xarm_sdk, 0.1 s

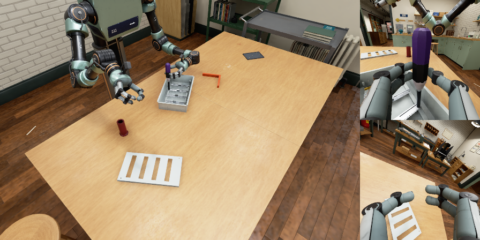R 700 -400 364, 92 -14 -36, 6 -87 49, 20, tips 0 -19 129, 12 18 131, -12 18 131. L 428 57 133, -9 -99 -9, -100 9 -1, 24, tips 0 21 145, 12 -20 146, -12 -20 146. Base. Camera 1212 -739 877, -46 52 -72, 76 65 -1
right.set_servo_cartesian([700.5, -400.3, 364.0, 126.4, -52.8, 51.0])
right.set_gripper_position(132)
right.move_thumb(0.0, -19.1, 129.0)
right.move_index(11.5, 17.6, 130.8)
right.move_middle(-11.5, 17.5, 130.8)
left.set_servo_cartesian([427.8, 56.8, 133.3, -174.6, -84.8, -100.8])
left.set_gripper_position(163)
left.move_thumb(0.0, 21.3, 145.2)
left.move_index(11.5, -20.0, 146.4)
left.move_middle(-11.5, -20.0, 145.8)
base.move(0.0, 0.0, 0.0)

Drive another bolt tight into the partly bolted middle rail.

right.set_servo_cartesian([700.9, -400.4, 363.7, 126.4, -52.7, 50.9])
right.move_thumb(0.0, -18.4, 129.0)
right.move_index(11.5, 17.2, 130.7)
right.move_middle(-11.5, 17.2, 130.8)
left.set_servo_cartesian([427.5, 57.0, 130.0, -176.6, -84.6, -98.9])
left.set_gripper_position(65)
left.move_thumb(0.0, -2.2, 134.6)
left.move_index(11.5, -1.4, 139.3)
left.move_middle(-11.5, -2.9, 139.2)
base.move(0.0, 0.1, 0.0)
